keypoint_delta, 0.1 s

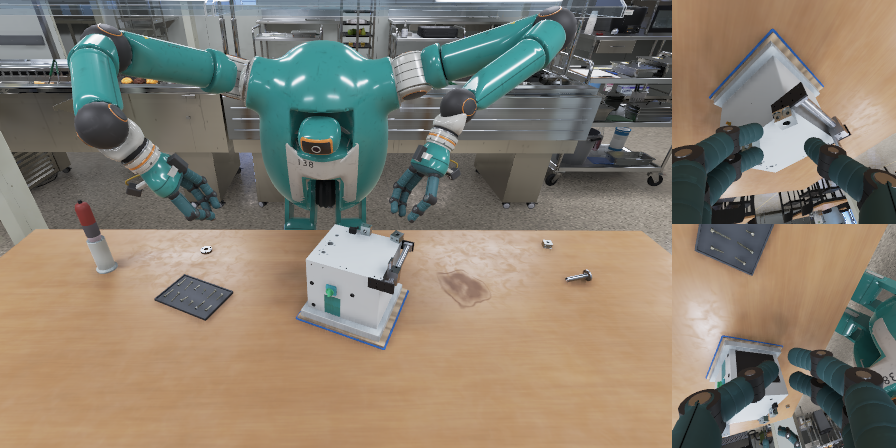R -254 377 646, 48 82 30, -16 -26 95, 8, tips 0 -13 145, 12 12 147, -12 12 146. L 149 396 673, -42 82 -38, 37 -22 -90, 34, tips 0 26 145, 12 -26 146, -12 -25 147. Base. Camera 607, 0 54 84, 100 0 0

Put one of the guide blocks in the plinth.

R500499500501502495500499503t500500500i500500500m500500500 L506516509511494486492493487t500500500i500501500m500500500
